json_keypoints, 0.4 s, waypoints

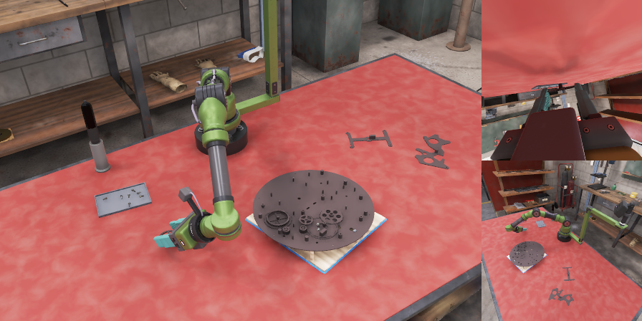R 343 -331 45, -74 -39 -54, 47 -88 0, 50. Camera 1238 -579 917, -72 37 -59, 50 87 -6
{"arm": {"points": [432.2, -283.8, 109.6, 326.6, -300.2, 44.8, 359.0, -361.7, 45.0]}}

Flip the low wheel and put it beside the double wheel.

{"arm": {"points": [398.1, -281.3, 200.1, 337.4, -284.7, 91.7, 375.5, -337.0, 91.3]}}
